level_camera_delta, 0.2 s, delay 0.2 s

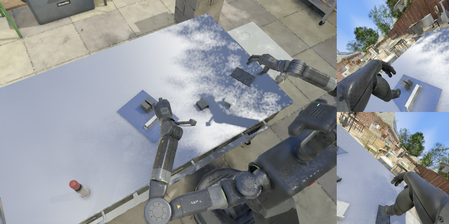R 519 990 864, -30 91 29, -66 -42 62, 67, tips 14 6 124, 23 88 125, 6 88 125, -10 40 66, -21 39 60. L 21 987 577, -10 91 41, 23 42 -88, 43, tips 15 -18 125, 24 -76 125, 6 -76 125, -10 -40 66, -21 -39 59. Base. Camera 1244, 4 87 50, 100 -4 0

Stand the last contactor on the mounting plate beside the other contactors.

R431541485499455498499t500501500r500500500l500500500 L500500500500500500501t499500500i500501500r500500500l500500500 B500500500
